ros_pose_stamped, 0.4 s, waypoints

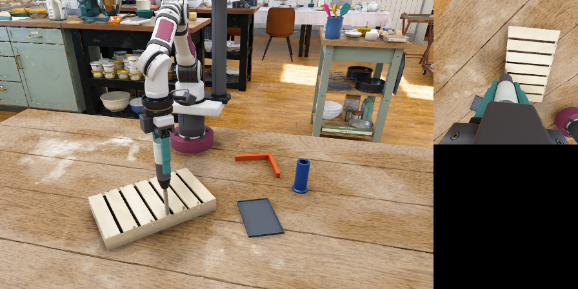R 476 78 955, 1 0 -100, -73 -69 0, 35. Camera 1113 360 1376, -86 -20 -47, -23 97 0
pose: {position: {x: 0.4755, y: 0.0777, z: 0.9554}, orientation: {x: 0.919, y: -0.395, z: 0.004, w: 0.000}}
gripper: {position: 0.0348}

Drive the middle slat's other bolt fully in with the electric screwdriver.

pose: {position: {x: 0.4755, y: 0.0780, z: 0.9504}, orientation: {x: 0.919, y: -0.395, z: 0.005, w: 0.003}}
gripper: {position: 0.0010}
